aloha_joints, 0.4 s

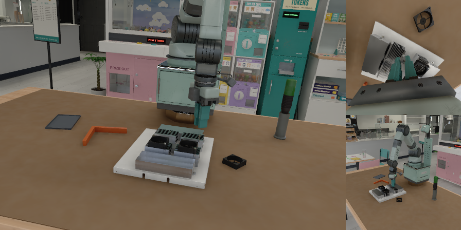R joints -25 40 -8 123 16 18 55, 376 94 119, 0 0 -100, 79 62 0, 14. Camera 1210 152 428, -93 -17 -33, -20 98 7
[-0.432, 0.692, -0.136, 2.144, 0.277, 0.319, 0.966, 0.15]

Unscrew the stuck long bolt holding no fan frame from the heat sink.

[-0.454, 0.640, -0.162, 2.148, 0.265, 0.370, 0.979, 0.15]
